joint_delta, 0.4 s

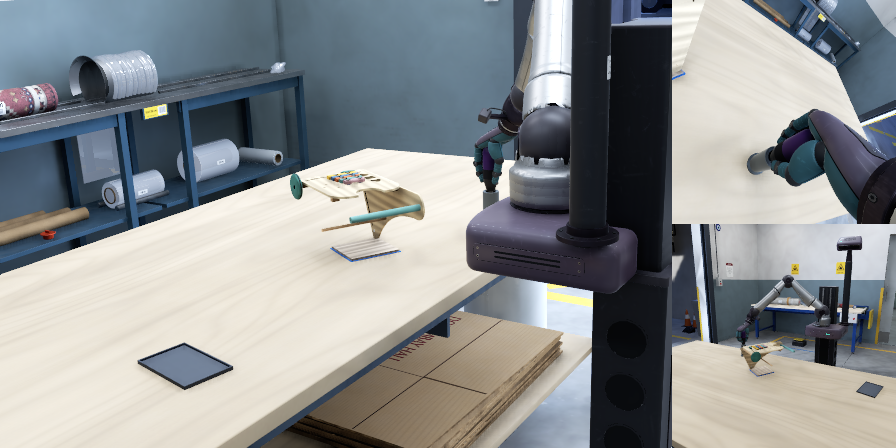R joints 69 49 12 83 38 24 -71, 432 -482 125, 1 2 -100, 92 -39 0, 26, tips 15 25 124, 20 64 126, 4 66 126, -13 59 122, -28 61 109. Torso joints 676. Base. Camera -508 1315 622, 59 -75 -28, -80 -60 -6

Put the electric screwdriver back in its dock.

R502507504500501493495485t503536485i500481493m500488495r500500500l500500500 B500500500
